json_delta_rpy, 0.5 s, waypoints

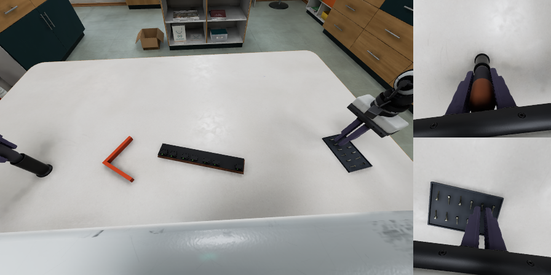R 432 -524 30, 0 0 -100, 96 27 0, 9. L 379 553 137, 0 0 -100, -100 0 0, 32. Base. Camera 141 -4 523, 56 -3 -83, -5 -100 0

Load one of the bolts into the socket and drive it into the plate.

{"right": {"position": {"x": 0.1, "y": -0.7, "z": -17.1}, "rotation": {"roll": 0.0, "pitch": 0.0, "yaw": -0.5}}, "left": {"position": {"x": 0.1, "y": 0.0, "z": -0.1}, "grip": 0.17}, "base": {"forward": 0.0, "left": -0.1, "turn_left": 0.0}}
